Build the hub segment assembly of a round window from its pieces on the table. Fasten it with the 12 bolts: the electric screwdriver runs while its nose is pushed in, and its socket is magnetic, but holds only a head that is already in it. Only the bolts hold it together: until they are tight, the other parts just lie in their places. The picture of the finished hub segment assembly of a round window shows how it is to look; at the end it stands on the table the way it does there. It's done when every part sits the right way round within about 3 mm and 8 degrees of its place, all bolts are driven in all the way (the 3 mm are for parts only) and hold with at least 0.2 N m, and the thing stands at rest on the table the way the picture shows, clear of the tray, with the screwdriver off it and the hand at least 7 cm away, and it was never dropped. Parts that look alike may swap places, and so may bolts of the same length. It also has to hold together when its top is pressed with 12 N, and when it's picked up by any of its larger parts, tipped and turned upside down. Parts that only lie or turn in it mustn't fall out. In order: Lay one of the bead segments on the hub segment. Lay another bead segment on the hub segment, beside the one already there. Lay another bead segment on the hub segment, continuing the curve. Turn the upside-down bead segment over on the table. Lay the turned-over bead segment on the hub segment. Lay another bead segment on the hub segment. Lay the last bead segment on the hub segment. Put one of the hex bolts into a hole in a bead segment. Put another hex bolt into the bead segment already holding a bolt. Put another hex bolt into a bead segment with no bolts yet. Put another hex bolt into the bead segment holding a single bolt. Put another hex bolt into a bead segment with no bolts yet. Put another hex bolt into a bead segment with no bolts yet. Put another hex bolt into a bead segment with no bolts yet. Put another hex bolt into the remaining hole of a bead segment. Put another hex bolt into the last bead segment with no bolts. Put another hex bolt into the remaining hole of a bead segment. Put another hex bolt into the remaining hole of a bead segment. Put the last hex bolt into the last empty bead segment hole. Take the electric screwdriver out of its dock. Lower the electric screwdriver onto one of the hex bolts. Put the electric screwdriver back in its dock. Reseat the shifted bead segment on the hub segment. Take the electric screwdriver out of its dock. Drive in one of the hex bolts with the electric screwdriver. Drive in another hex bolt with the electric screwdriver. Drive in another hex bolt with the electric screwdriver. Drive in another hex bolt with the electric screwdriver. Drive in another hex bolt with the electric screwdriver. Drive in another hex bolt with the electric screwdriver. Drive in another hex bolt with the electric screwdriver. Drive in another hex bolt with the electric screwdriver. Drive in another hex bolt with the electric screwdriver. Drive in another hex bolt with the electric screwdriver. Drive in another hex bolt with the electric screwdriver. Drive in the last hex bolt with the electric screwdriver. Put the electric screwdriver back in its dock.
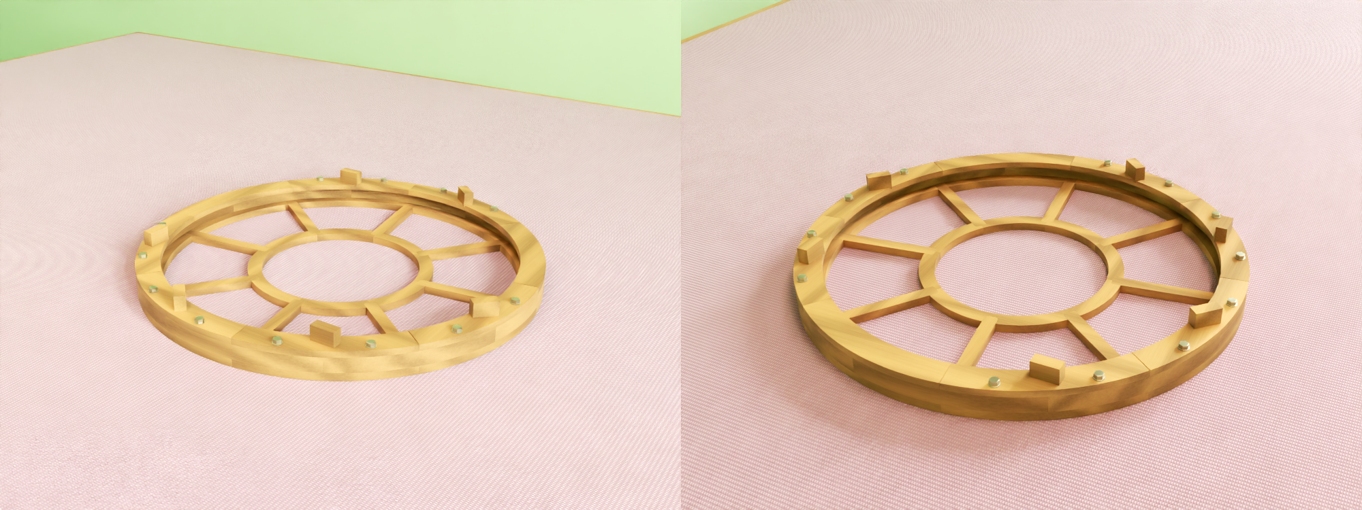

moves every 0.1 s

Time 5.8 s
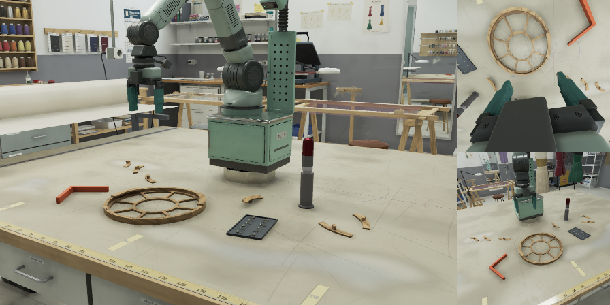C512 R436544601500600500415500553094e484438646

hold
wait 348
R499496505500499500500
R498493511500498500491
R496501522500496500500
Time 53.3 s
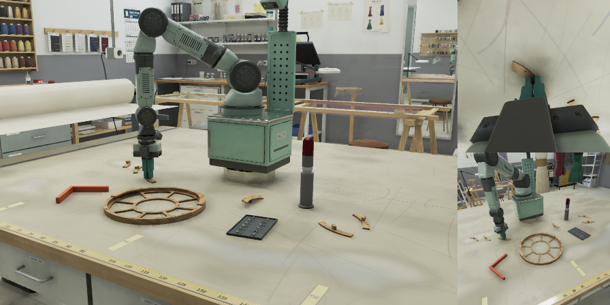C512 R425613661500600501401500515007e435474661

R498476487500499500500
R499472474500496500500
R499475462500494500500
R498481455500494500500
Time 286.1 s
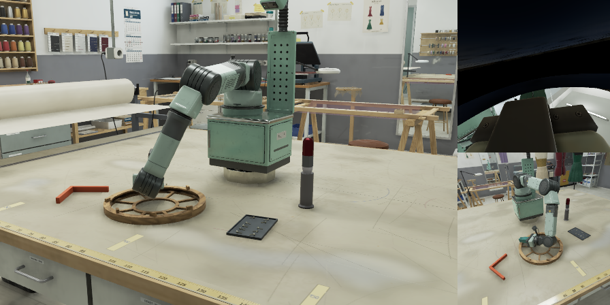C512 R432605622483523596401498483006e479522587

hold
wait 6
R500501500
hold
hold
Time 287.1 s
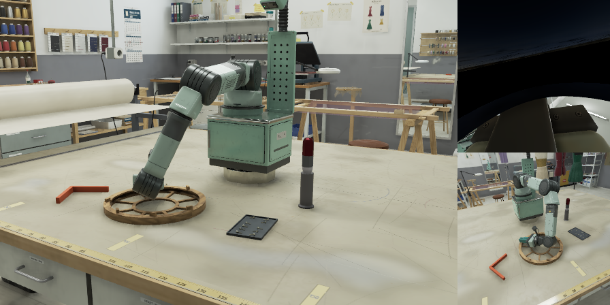C512 R432605622483523596401498483006e479523587

hold
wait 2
R500501500
hold
hold
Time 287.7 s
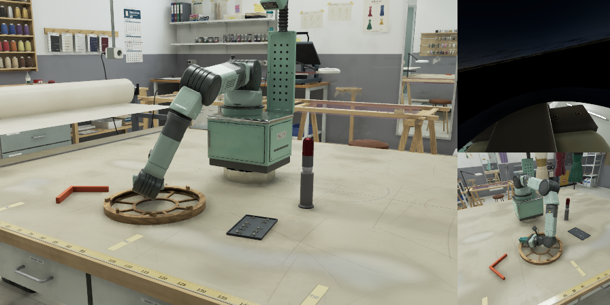C512 R432605622483523596401498483006e479523587

R500501500
hold
hold
hold
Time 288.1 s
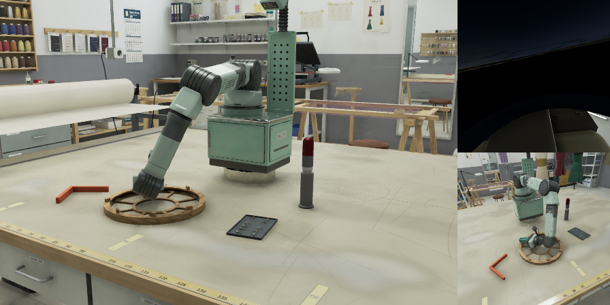C512 R432606622483523596401498483006e479523587

hold
hold
hold
hold
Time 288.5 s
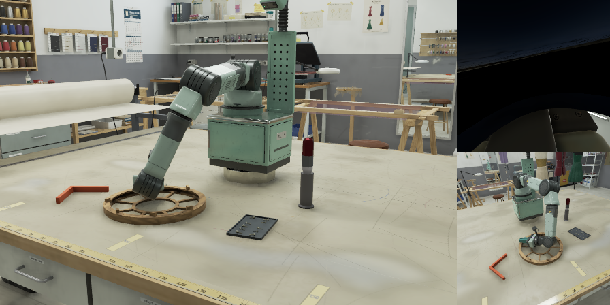C512 R432606622483523596401498483006e479523587

hold
hold
hold
hold
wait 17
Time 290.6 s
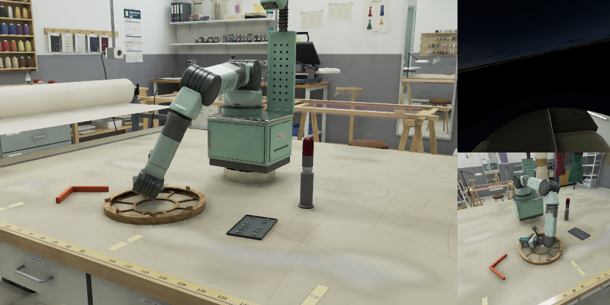C512 R432606622483523596401498483006e479523587

hold
hold
hold
hold
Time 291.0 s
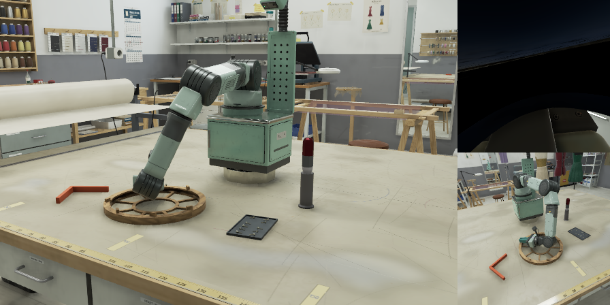C512 R432606622483523596401498483006e479523587

hold
hold
hold
hold
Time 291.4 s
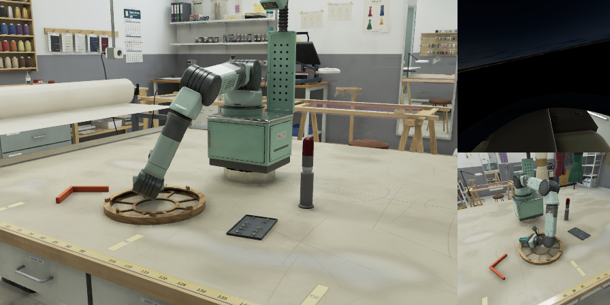C512 R432606622483523596401498483006e479523587

hold
hold
R500501500
R500502500500500500514
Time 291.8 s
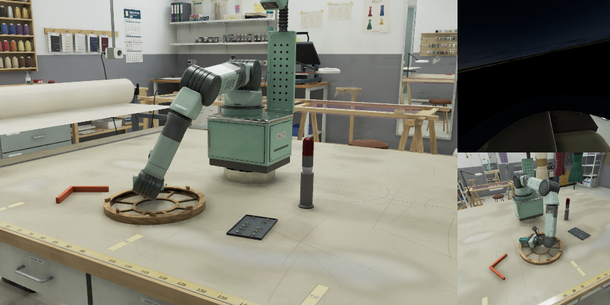C512 R432606622483523596401498483006e479523587

R500501500500500500505
hold
R500500500
hold
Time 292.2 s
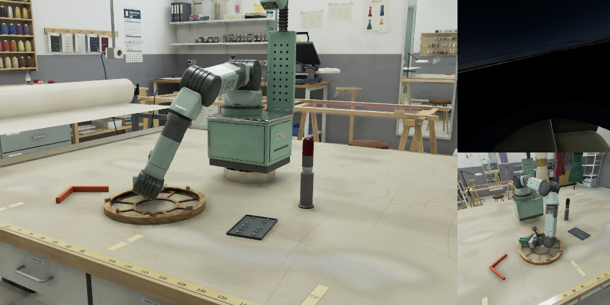C512 R432606622483523596401498483011e479523587

hold
hold
hold
hold
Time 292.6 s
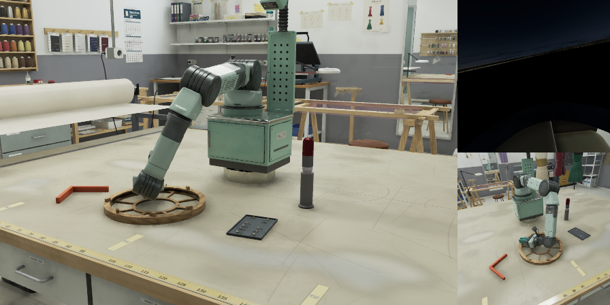C512 R432606622483523596401498483011e479524587

hold
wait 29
R500499500
R502491498499499500500
R505483494497498499500
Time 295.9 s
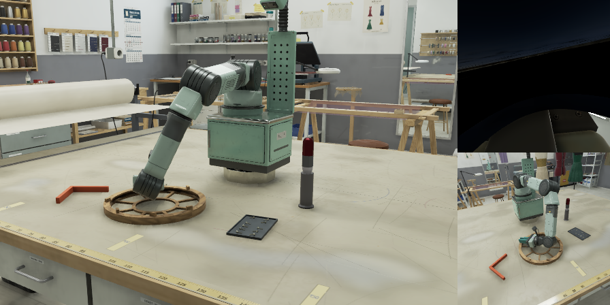C512 R432605622483523596402498483011e480522587

R514479484493495498500
R524479474488492497504e529455494
R530485468486490496500
R531489466485489495500
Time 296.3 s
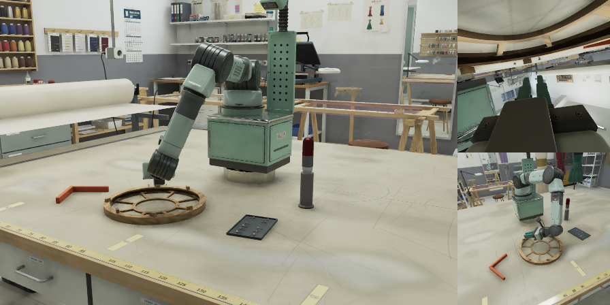C512 R441597612474538589404499472015e490505585

R530493468486490495500
R531495467486489494500
R530497467486489494500
R530498467486490493500
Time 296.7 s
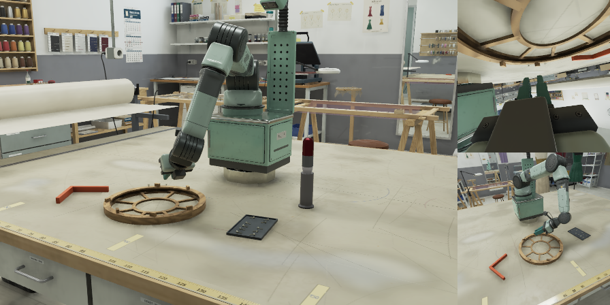C512 R453595598465557574409499458015e500491587

R531499466486490492500
R530500466486489492504
R530500466487489492500
R529500467488489491500
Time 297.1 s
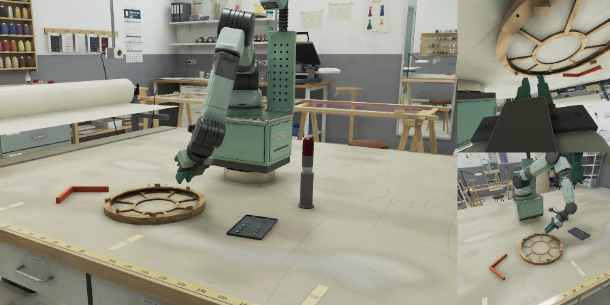C512 R466594584462574556417499444019e506481590

R530501465488489490500
R530502464488489490500
R529503464488489489500
R529503464488489489500
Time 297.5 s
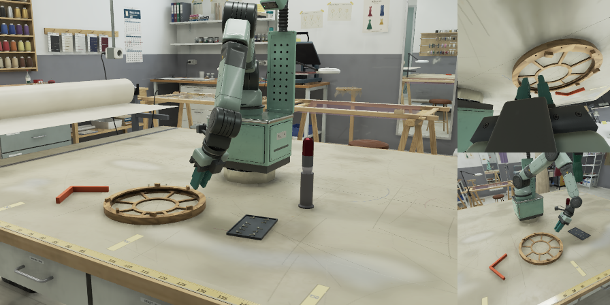C512 R478595569466587536427500432019e508476593

R529503464489490489503
R529504465490490488500
R529506465490489487500
R529509466490489488495
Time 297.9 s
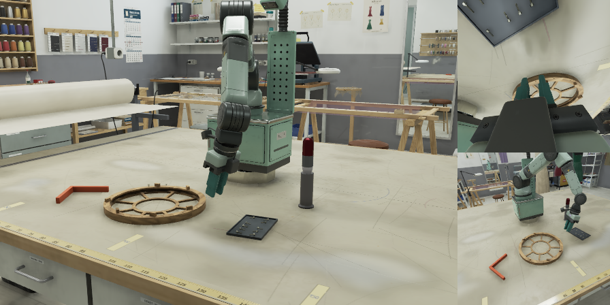C512 R490597554478596518438500421022e505475593

R531512466491489487500
R530515466492489487500
R526519470493490488500
R522523475494492490500
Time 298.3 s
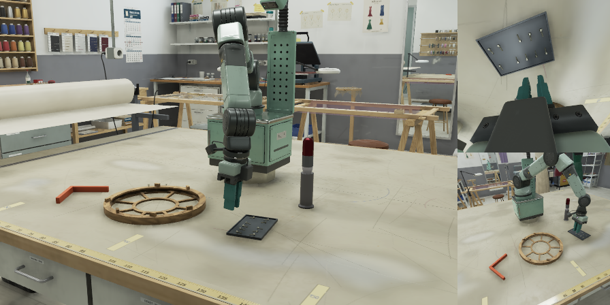C512 R502603541493600504451500413017e500482590

R514523484496495493500
R506519492
R502511497499499499500
hold
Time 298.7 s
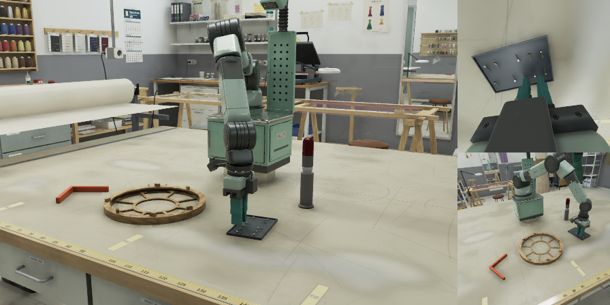C512 R506610536500600501456500410017e498489588

hold
hold
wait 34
R500501500500500500494
R499502500
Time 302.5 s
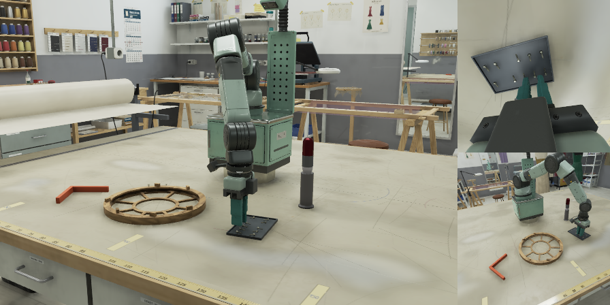C512 R506611536500600500456500410015e498489588

R499504499
R499505498
R500505498
R500505499
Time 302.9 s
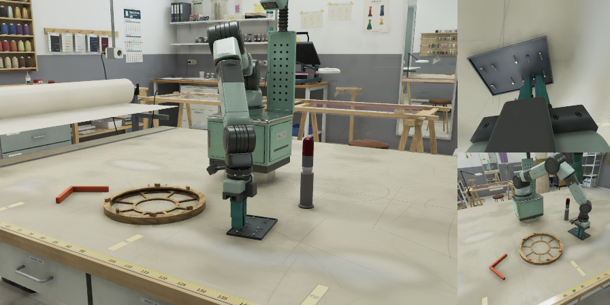C512 R506613535500600500456500410011e498491587

R500505500
R499504500
R499503500
R499503500
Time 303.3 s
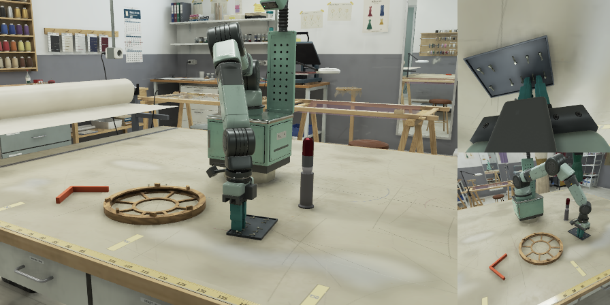C512 R506614536500600500456500410011e498492587

R500502499
hold
R501501500
R500501501500500500489
hold
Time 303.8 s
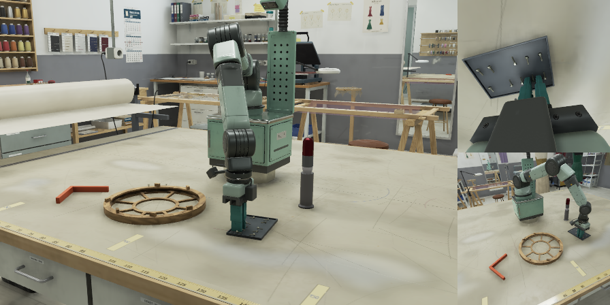C512 R506615535500600500456500410011e498493586

hold
hold
hold
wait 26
R500500500
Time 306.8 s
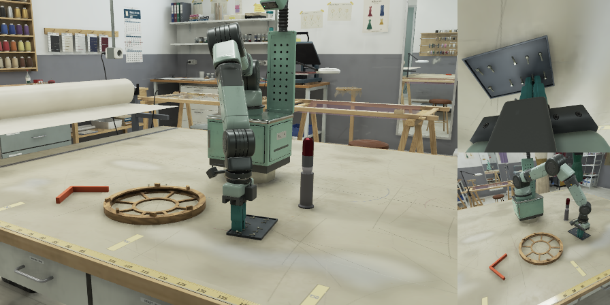C512 R506615536500600500456500410006e498493586

R499493501
R496483502501500501500
R486473505502499505500
R473469509505497509500
